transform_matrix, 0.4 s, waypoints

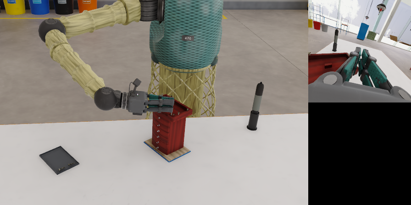R 749 -83 253, -8 99 -9, 100 8 2, 6. Base. Camera 1823 -93 854, -87 -4 -49, -6 100 3
matrix: -0.026 0.996 -0.082 0.749 0.088 0.084 0.993 -0.083 0.996 0.019 -0.090 0.253; gripper: 0.006
base: 0.000 0.000 0.000

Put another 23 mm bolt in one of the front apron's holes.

matrix: -0.026 0.996 -0.082 0.749 0.088 0.084 0.993 -0.083 0.996 0.018 -0.090 0.251; gripper: 0.000
